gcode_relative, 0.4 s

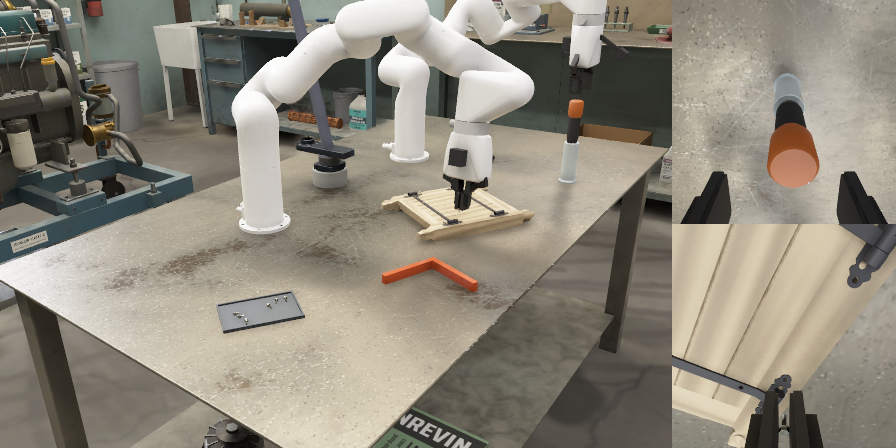R 479 -106 86, -1 -14 -99, 100 -5 0, 6. L 556 384 271, 0 0 -100, -2 -100 0, 62. Camera 1088 -1303 596, -58 71 -39, 78 62 -3

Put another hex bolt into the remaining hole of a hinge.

T1 G91 G1 X0.3 Y2.1 Z-3.0 A0.0 B0.0 C0.0 S0.1
